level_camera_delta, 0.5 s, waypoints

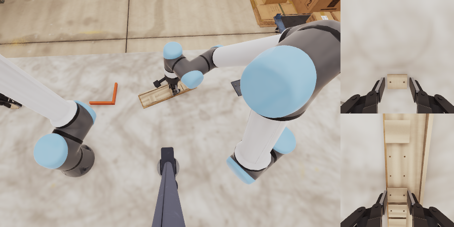R 12 800 504, 1 100 0, -41 0 91, 40. L -827 815 418, 0 100 0, 100 0 8, 52. Camera 841, 0 91 41, 100 0 0

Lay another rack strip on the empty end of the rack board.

R500500500500500500515 L500500500500500500478
